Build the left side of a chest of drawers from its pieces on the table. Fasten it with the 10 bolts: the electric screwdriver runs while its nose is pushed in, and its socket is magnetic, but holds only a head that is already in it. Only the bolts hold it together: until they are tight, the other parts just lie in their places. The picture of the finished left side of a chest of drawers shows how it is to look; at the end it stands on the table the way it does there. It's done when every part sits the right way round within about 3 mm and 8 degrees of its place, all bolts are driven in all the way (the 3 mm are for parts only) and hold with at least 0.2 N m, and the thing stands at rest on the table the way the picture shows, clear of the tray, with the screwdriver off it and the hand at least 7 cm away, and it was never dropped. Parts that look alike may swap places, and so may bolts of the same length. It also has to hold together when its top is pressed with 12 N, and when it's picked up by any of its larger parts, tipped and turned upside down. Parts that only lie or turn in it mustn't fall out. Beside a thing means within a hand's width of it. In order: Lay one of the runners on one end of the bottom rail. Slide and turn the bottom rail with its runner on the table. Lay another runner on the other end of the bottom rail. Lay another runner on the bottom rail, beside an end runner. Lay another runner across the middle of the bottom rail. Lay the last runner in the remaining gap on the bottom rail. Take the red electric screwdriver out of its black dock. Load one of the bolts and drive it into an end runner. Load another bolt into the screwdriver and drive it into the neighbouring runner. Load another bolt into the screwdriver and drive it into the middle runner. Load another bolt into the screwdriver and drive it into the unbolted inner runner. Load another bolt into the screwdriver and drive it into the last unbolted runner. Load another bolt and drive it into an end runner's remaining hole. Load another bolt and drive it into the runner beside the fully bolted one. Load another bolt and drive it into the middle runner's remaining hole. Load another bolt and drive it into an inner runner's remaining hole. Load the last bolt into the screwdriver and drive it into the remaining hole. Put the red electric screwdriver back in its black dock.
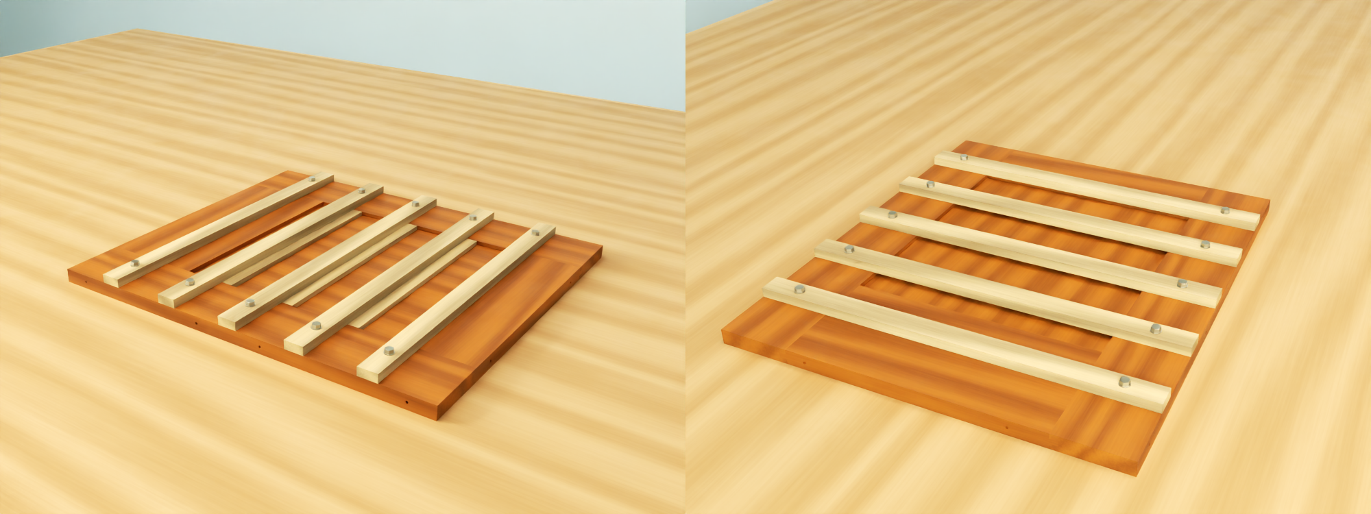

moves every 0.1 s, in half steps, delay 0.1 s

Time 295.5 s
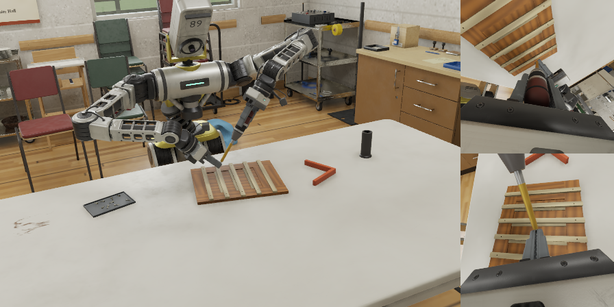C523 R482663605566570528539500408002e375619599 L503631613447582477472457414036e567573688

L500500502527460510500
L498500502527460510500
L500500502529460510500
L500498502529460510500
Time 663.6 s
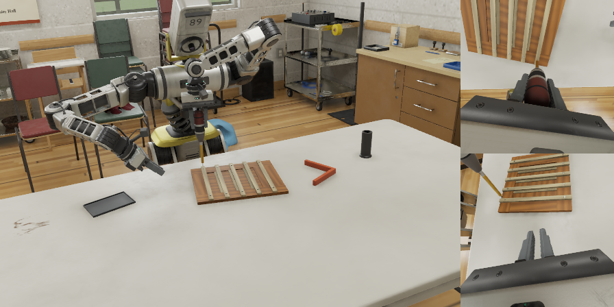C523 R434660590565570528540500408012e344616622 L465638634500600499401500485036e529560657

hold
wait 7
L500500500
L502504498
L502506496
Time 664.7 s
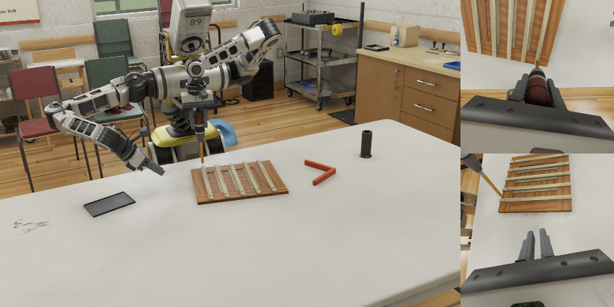C523 R434660590565570528540500408012e344616622 L465638634500600499401500485036e529560657

L500506498
L500504498
L500502500
L500502500
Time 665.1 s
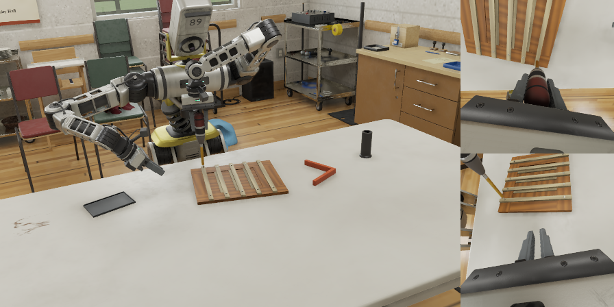C523 R434660590565570528540500408012e344616622 L465640633500600499401500485036e529561656

hold
L500500500
L500500500
L500502500
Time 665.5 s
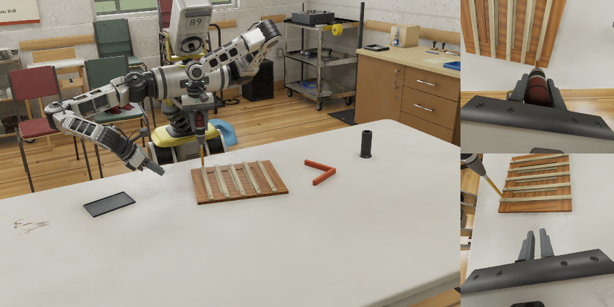C523 R434660590565570528540500408012e344616622 L465640633500600499401500485036e529561656

hold
L500500500
L500502500
hold
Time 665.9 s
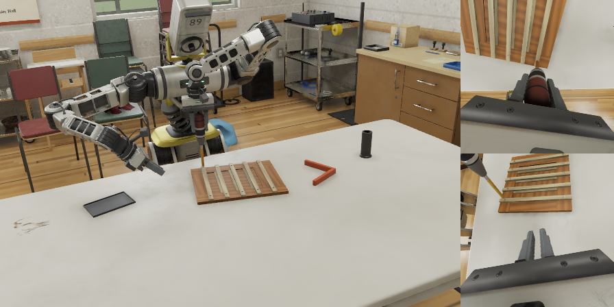C523 R434660590565570528540500408012e344616622 L465641633500600499401500485036e529561656

hold
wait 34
R510504503 L500500500
R527508510 L500502500
R549512519 L500504500
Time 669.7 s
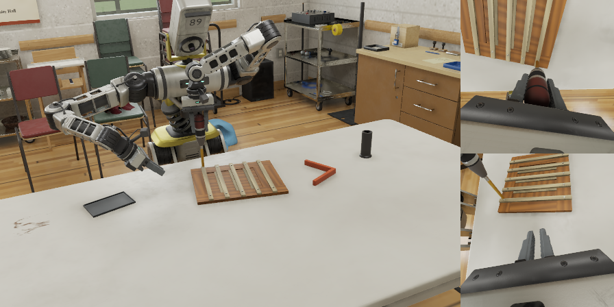C523 R436661591565570528540500408012e345617621 L465642633500600499401500485036e529561656

R570516528500502500488e528518470 L498504500
R582520531 L500504500
R584518531
R586520533500500500500 L500504500
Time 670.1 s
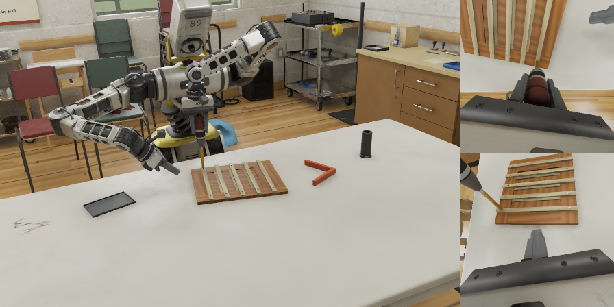C523 R454665598565570528539500408000e353623614 L465642633500600499401500486036e529562656

R588520535 L500506500
R588520535 L500506502
R586520533 L498508502
R580522531 L498508500
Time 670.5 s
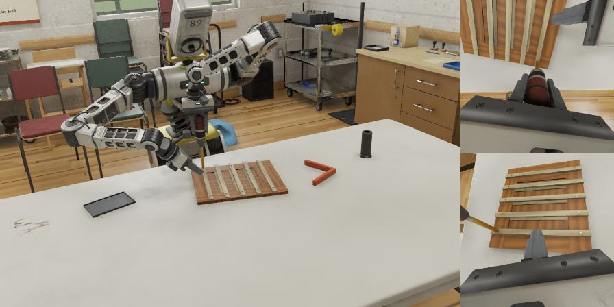C523 R471669604565570528540500408000e367630606 L465643633501600499401500485036e528562656

R572526530498500502500 L498508498
R551528521 L500510498
R523530509500500500500 L502508500
R504526502
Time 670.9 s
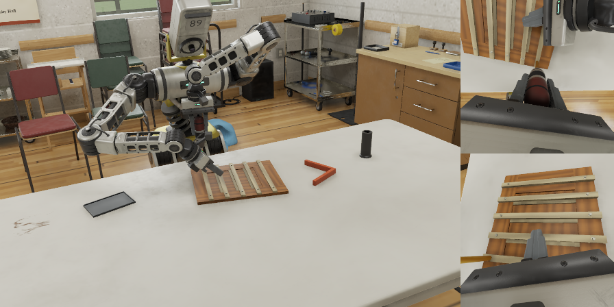C523 R484675610565571528540500408000e377635603 L465643633501600499401500485036e528563655

R500518498
R500510498
L500508500
hold
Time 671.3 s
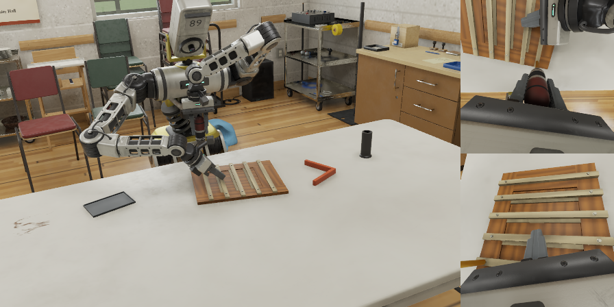C523 R485677610565570528540500408000e377635603 L465643633501600499401500485036e528563655

hold
hold
hold
L500508500
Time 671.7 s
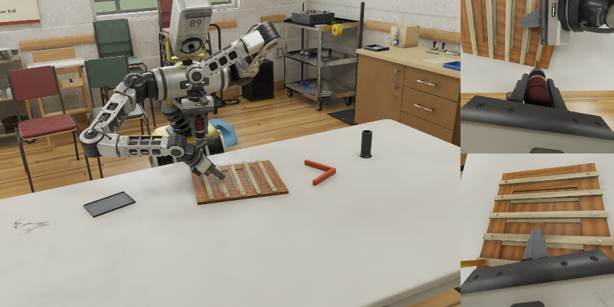C523 R485677610565570528540500408000e377636603 L465644633501600499401501485036e528563655

hold
hold
hold
hold
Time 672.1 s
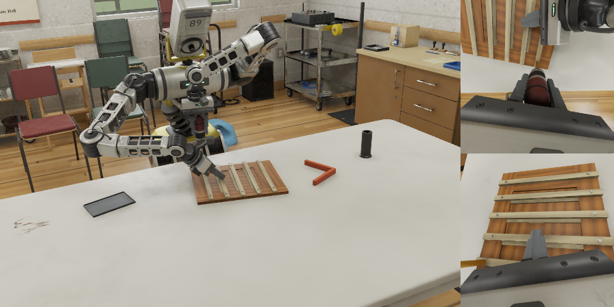C523 R485677610565570528540500408000e377636603 L465644633501600499401501485036e528563655

L500508500
hold
hold
hold
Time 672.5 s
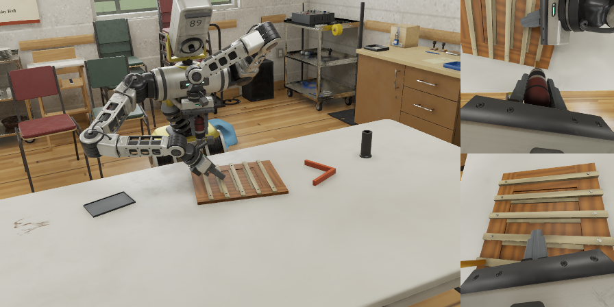C523 R485677610565570528540500408000e377636603 L465644633501600499401501485036e528563655

hold
hold
L500508500
hold
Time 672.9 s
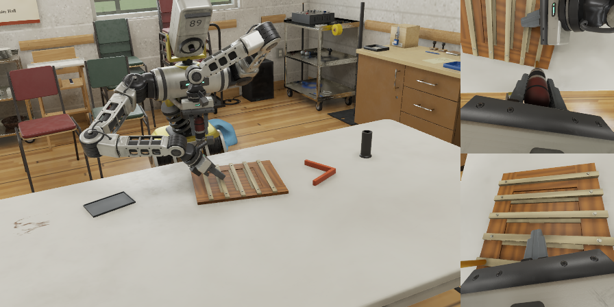C523 R485677610565570528540500408000e377636603 L465644633501600499401501485036e528563655

hold
hold
L500508500
hold
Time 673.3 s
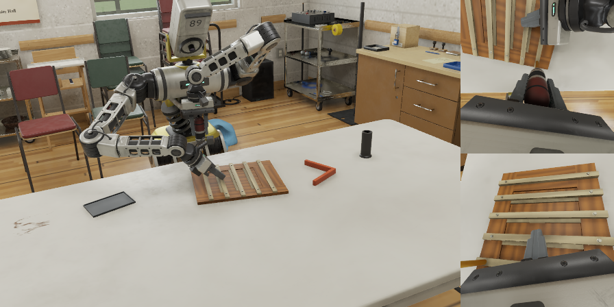C523 R485677610565570528540500408000e377636603 L465644633501600499401501485036e528563655

L500508500
hold
hold
L500508500
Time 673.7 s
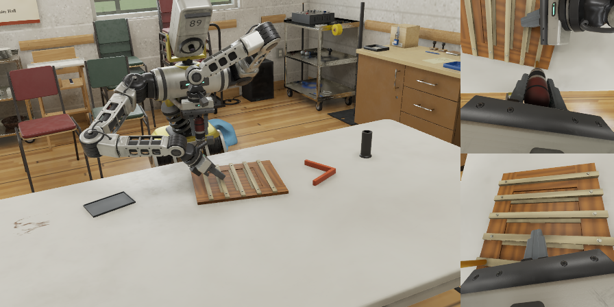C523 R485677610565570528540500408000e377636603 L465644633501600499401501485036e528563655

hold
hold
Le500498496
hold
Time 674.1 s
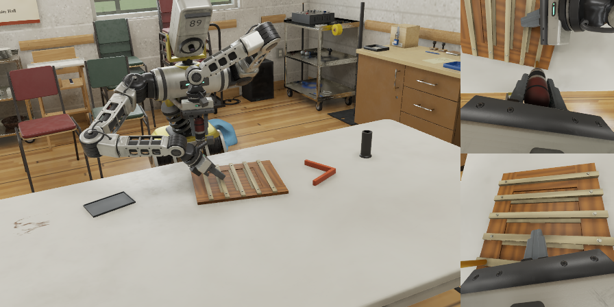C523 R485677610565570528540500408000e377635603 L465644633501600499401501485036e528563655

hold
hold
hold
hold
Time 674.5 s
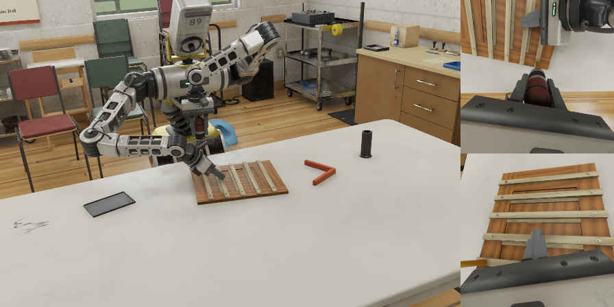C523 R485677610565570528540500408000e377635603 L465644633501600499401501484036e528562655

hold
hold
hold
hold
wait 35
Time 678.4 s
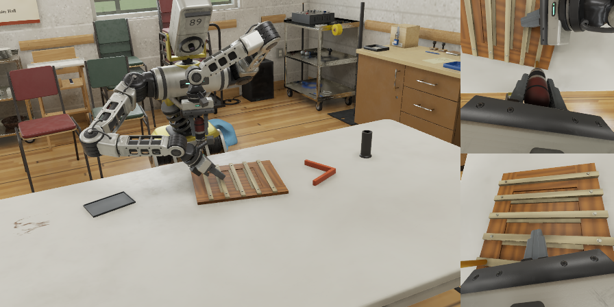C523 R485677610565570528540500408000e377635603 L465644633501600499401501485036e528562655

hold
hold
hold
hold
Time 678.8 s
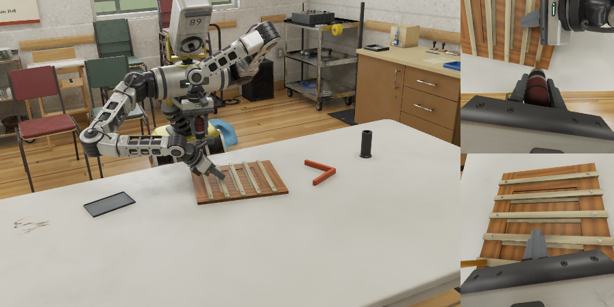C523 R485677610565570528540500408000e377635603 L465644633501600499401501485036e528562655

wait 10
L500504500
L502500500
L502494500
L500488500
L502474500
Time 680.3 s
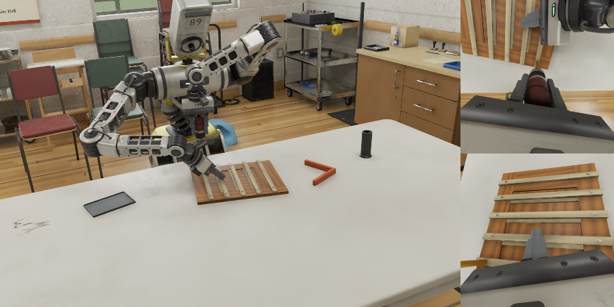C523 R485677610565570528540500408000e377635603 L465644633500600499401500485036e528562655

L504454500
R498496498 L526448500
R496476498 L556446503
R486448497502500496500 L582458505
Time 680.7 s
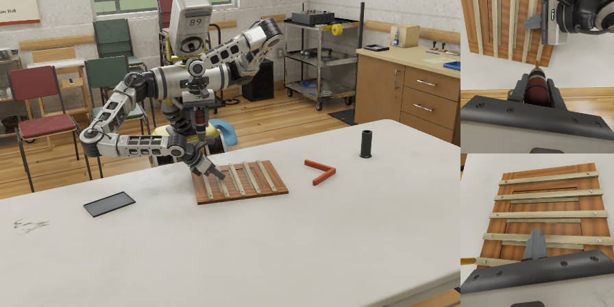C523 R484676610565571528540500408000e377634603 L469634633501600499401500486036e535559661

R470428494504500492540 L597476506
R459418492503500490500 L600486504
R455414493503500490500 L602488504e574516562
R455416493505500490500 L603490506
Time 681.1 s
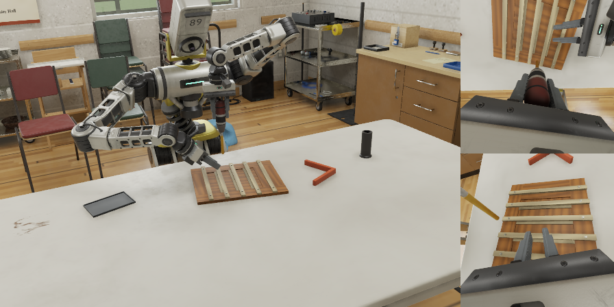C523 R476658608570565529539500408040e367627605 L493629635500600499401500485036e553562674

R455420493505500490500 L601490506
R464436494505500490500 L600490504
R476454495504498492500 L602488504
R488476499 L602488504e542528564
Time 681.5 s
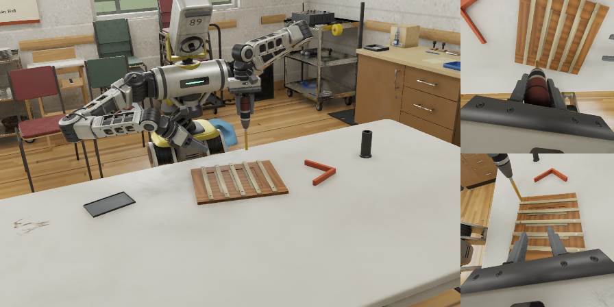C523 R469644607574560531539500408040e359622609 L512627636500600499401500485036e565569688

R496492500 L603488506
L605488506
L604490504
L604490504
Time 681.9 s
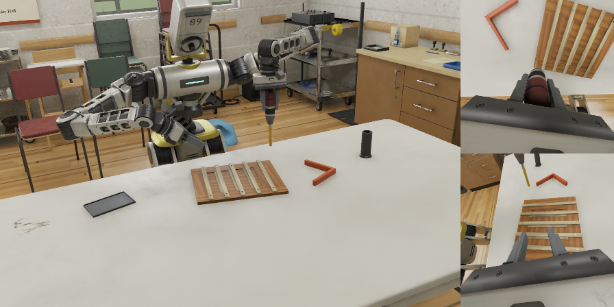C523 R468642607574559532540500408040e358622609 L535624637500600499401500485036e572576701

L602488504e512522539
L602488504
L604488504
L604488504
